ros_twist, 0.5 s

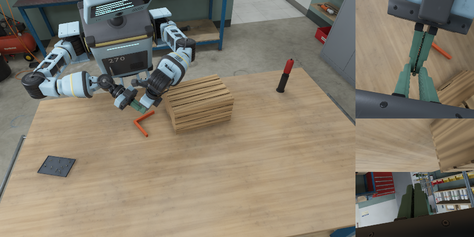R 568 13 196, 63 62 -47, -70 71 0, 2. L 579 23 216, -33 -33 -88, -71 70 0, 16. Base. Camera 1342 -26 931, -66 17 -73, 30 95 -4

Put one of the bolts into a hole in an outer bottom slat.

right_twist: {linear: {x: 0.000, y: 0.000, z: 0.000}, angular: {x: 0.00, y: 0.00, z: 0.00}}
right_gripper: {position: 0.017}
left_twist: {linear: {x: 0.000, y: -0.001, z: -0.001}, angular: {x: 0.00, y: 0.00, z: -0.02}}
left_gripper: {position: 0.000}
cmd_vel: {linear: {x: 0.000, y: 0.000}, angular: {z: 0.000}}
